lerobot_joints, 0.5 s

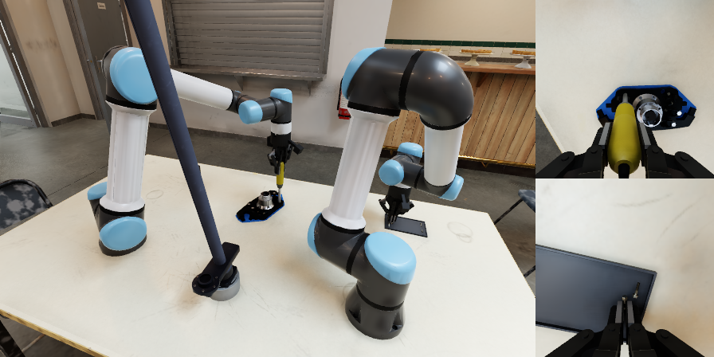R joints -25 12 131 143 90 -37, 501 -476 28, 0 0 -100, -21 98 0, 2. L joints 35 17 96 113 90 105, 461 -28 184, 1 -1 -100, -94 35 -2, 29. Camera -506 -309 682, 83 28 -48, 33 -94 1
{"right_j1.pos": -24.9, "right_j2.pos": 11.5, "right_j3.pos": 131.1, "right_j4.pos": 142.8, "right_j5.pos": 90.1, "right_j6.pos": -37.0, "right_grip.pos": 3, "left_j1.pos": 35.2, "left_j2.pos": 16.5, "left_j3.pos": 95.6, "left_j4.pos": 112.7, "left_j5.pos": 89.9, "left_j6.pos": 105.0, "left_grip.pos": 34}

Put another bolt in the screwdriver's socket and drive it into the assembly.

{"right_j1.pos": -24.7, "right_j2.pos": 8.2, "right_j3.pos": 129.0, "right_j4.pos": 135.9, "right_j5.pos": 89.4, "right_j6.pos": -35.4, "right_grip.pos": 3, "left_j1.pos": 35.2, "left_j2.pos": 16.7, "left_j3.pos": 96.2, "left_j4.pos": 113.5, "left_j5.pos": 89.8, "left_j6.pos": 105.0, "left_grip.pos": 23}
